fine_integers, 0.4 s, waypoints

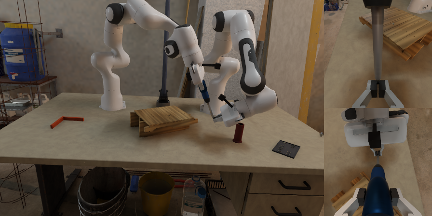R 508 167 292, 6 40 -91, 97 -25 -4, 37. L 521 249 132, -15 -87 -47, -99 17 0, 2. Camera 1473 -35 515, -94 2 -33, 0 100 5
50824,16707,29225,-22346,-17198,-4376,3687,52143,24867,13164,14049,-16651,8386,172

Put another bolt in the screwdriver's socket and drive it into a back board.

50847,16862,28679,-22393,-17199,-4461,2689,52053,24659,13433,14272,-17028,8107,6
